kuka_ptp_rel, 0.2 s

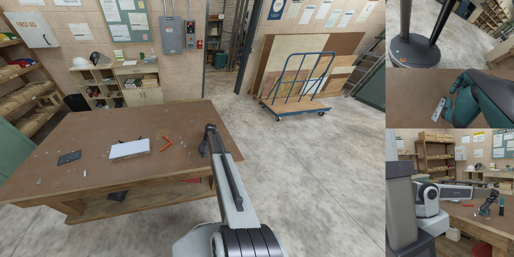R joints 9 78 194 16 -100 -145, 637 -59 25, 12 -12 -99, -70 69 -17, 0, tips 18 34 104, 19 61 104, 6 36 86, -9 31 78, -18 32 70. Torso joints 645. Base. Camera 36 156 872, 73 -13 -67, -18 -98 0

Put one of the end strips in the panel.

PTP_REL {A1 0.07, A2 -0.92, A3 3.4, A4 -0.07, A5 0.86, A6 -0.32}
